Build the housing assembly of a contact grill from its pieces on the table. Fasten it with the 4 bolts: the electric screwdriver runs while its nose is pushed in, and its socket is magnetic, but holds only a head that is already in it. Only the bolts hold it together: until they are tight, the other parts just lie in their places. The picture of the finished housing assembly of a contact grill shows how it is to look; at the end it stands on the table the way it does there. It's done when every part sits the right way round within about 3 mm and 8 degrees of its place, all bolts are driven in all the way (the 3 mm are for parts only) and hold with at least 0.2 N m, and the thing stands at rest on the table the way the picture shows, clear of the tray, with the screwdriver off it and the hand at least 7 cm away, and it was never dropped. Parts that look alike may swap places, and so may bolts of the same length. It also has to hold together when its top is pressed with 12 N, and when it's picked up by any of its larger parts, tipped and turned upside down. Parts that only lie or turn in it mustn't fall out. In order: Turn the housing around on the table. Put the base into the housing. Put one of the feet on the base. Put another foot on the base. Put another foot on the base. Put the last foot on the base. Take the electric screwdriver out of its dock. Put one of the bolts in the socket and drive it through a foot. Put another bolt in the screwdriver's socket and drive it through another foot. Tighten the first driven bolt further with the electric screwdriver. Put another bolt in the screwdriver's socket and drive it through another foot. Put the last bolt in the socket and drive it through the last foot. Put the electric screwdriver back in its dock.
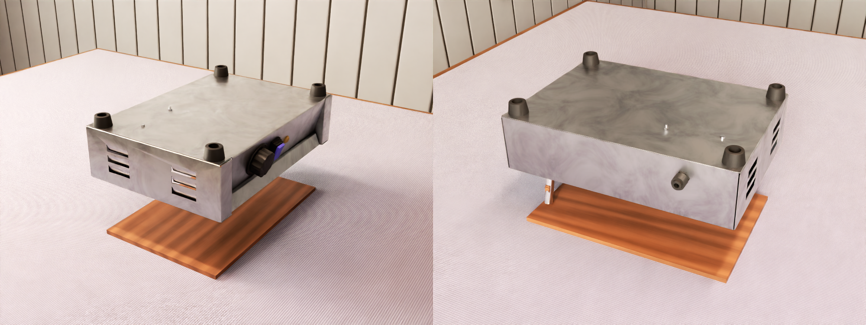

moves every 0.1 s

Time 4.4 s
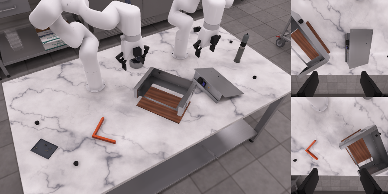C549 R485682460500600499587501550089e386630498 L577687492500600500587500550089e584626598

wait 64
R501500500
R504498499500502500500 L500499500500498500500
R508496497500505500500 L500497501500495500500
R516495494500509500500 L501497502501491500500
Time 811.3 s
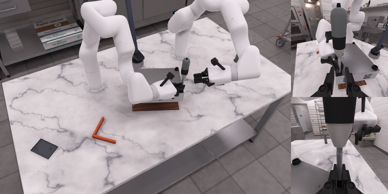C549 R547715457589517542543501410010e450630495 L563700456404526509509500600024e590643542

L492509499500501511500
L494507500501501507500
L498503500501500503500
hold
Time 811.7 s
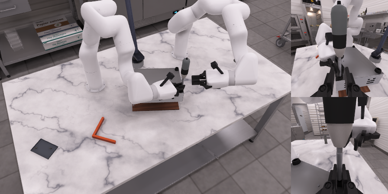C549 R547715457589517542543501410010e450630495 L561702455402517509510500600024e592647540

L499501500500500501500
hold
hold
hold
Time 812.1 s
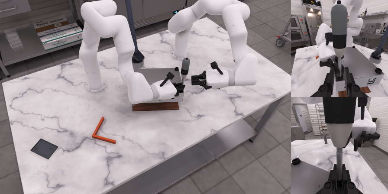C549 R547715457589517542543501410010e450630495 L561702455402517509510500600024e593647539

hold
hold
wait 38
L500500500500500500503
L498500500500500500503
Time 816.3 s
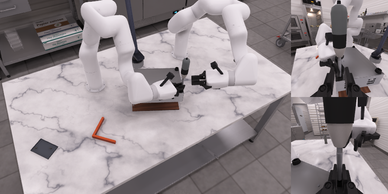C549 R547715457589517542543501410010e450630495 L561702455402517509510500600025e593647540

L496501501500500500503
L491502502500500500494
L488503502
L485503501
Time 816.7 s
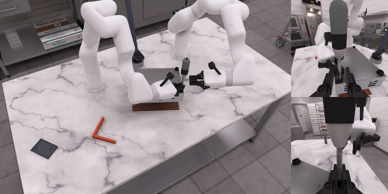C549 R547715457589517542543501410010e450630495 L558703456402517509510500600026e591646540

L484504501500500500506
L485504502
L488503502
L490502501
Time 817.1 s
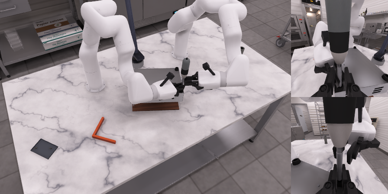C549 R547715457589517542543501410010e450630495 L552705457402517509510500600022e589644540

L490501501
L492501501
L496501500
hold
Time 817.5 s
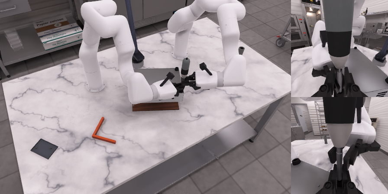C549 R547715457589517542543501410010e450630495 L549705457402517509509500600023e588644541

hold
L500500500
hold
hold
L500500500500500500478
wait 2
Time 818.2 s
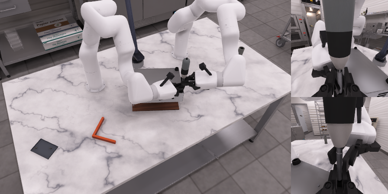C549 R547715457589517542543501410010e450630495 L548705457402517509510500600018e588644541

hold
hold
hold
hold
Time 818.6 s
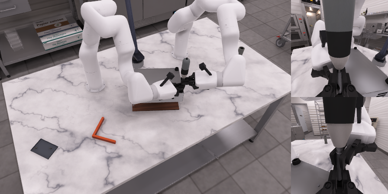C549 R547715457589518542543501410010e450630495 L548705457402517510510499600011e588644541

hold
hold
hold
hold
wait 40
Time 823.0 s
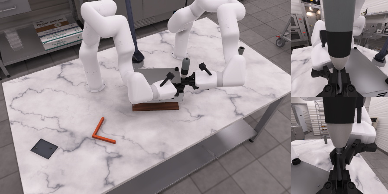C549 R547715457589518542543501410010e450630495 L548705457402517510510499600010e588644541

hold
hold
R501500500500499500500 L500500499499498500500
R501500500500494500500 L500500500499494500500
R501500500500490500500 L500500500499490500500
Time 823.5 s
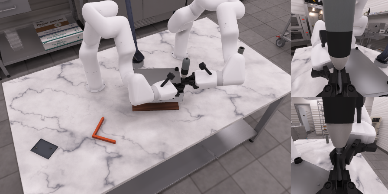C549 R547715457586518548548501412010e452630494 L548705457401517504504499600010e587642542

R501500500500489499500 L500500501499488500500
R501500500500489499500 L500500501499488499500
R501500500500488500500 L500500501499488500500
R501500500500488500500 L501500501500489500500
